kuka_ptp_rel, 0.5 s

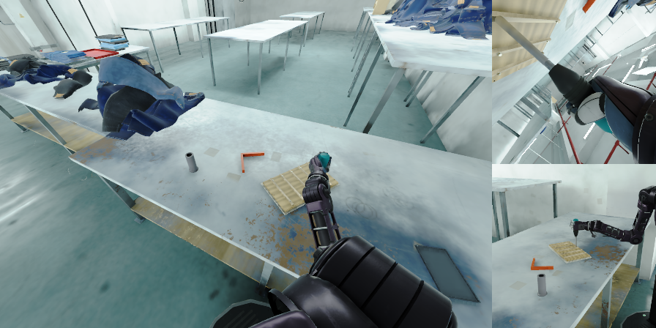R joints -12 17 38 113 -31 -39 -44, 330 -577 175, -8 -100 -3, 99 -8 -7, 0, tips 14 38 101, 18 44 103, 4 39 101, -9 40 100, -22 54 92. Torso joints 666. Base. Head -34 44. Camera 117 -48 631, 59 -40 -70, -56 -83 0

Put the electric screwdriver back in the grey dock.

PTP_REL {A1 -0.11, A2 0.10, A3 0.01, A4 0.25, A5 0.19, A6 -0.23, A7 -0.08}
